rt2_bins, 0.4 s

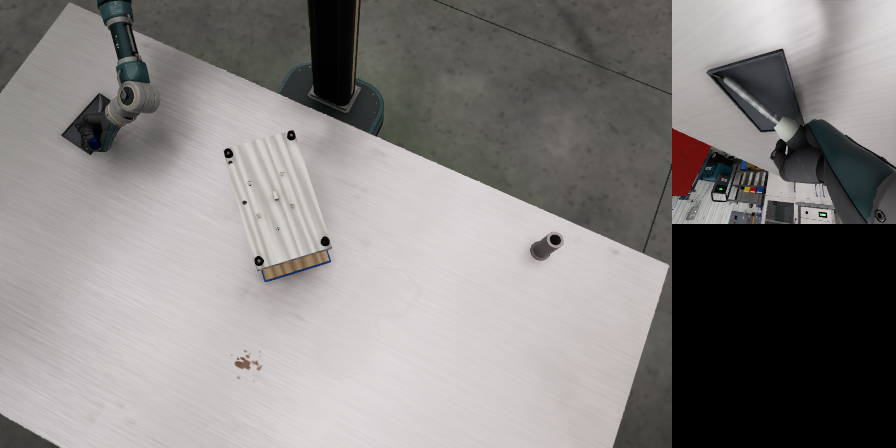R 598 -375 72, 53 -85 3, 26 12 -96, 0, tips 35 65 102, 20 39 66, 5 37 66, -10 33 62, -22 33 58. Base. Camera 885 477 1310, -28 -13 -95, -44 90 1

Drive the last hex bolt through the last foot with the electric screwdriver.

0 131 137 114 156 162 161 255 128 128 128 128 128 128 128 128 128 128 128 128 128 127 127 128 128 128
